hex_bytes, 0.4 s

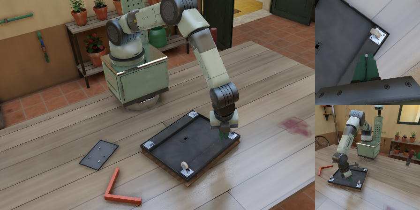R 182 781 858, 7 98 21, 100 -6 -6, 6. Camera 869, -5 58 81, 100 9 0

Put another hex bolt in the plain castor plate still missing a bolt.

86E9929138738158E2FFF
